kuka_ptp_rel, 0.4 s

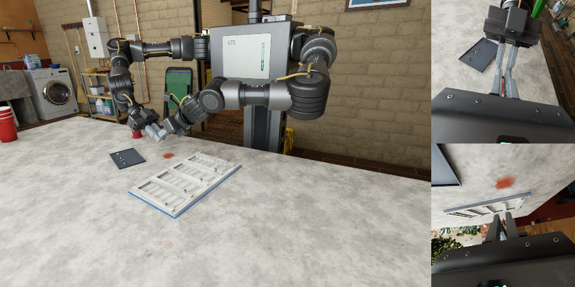R joints 93 49 -123 106 -13 24 -117, 500 -156 81, 0 82 -57, -100 0 0, 13. L joints 72 14 -85 94 -37 0 70, 501 -136 102, -1 -83 -56, -100 1 0, 6. Torso joints 648. Base. Camera 1031 457 388, -75 -52 -40, -56 83 -3

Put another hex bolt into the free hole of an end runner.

R: PTP_REL {A1 0.96, A2 0.86, A3 0.01, A4 -0.36, A5 -1.25, A6 1.61, A7 1.90}
R: GRIP(16.8)
L: PTP_REL {A1 1.12, A2 1.00, A3 -1.38, A4 1.32, A5 0.42, A6 0.09, A7 1.18}
L: GRIP(0.1)
SET_torso({t1 1.5})
